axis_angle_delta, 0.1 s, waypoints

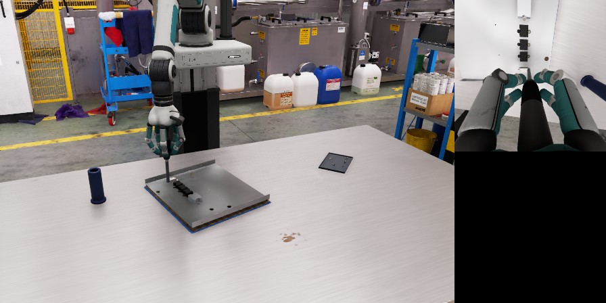R 540 -265 135, 7 -3 -100, -63 -78 -3, 34, tips 0 -26 147, 25 -10 147, 14 21 146, -14 20 146, -23 -6 146. Base. Camera 1704 -528 650, -85 35 -40, 38 93 0

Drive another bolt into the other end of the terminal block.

position: -0.3 0.2 -1.4; rotation: 0.03 0.55 0.83 0.5; gripper: 3.6; index: 0.0 0.1 0.0; middle: 0.0 0.0 0.0; ring: -0.1 0.0 0.0; little: -0.2 -0.1 0.1
base: 0.0 -0.1 0.0
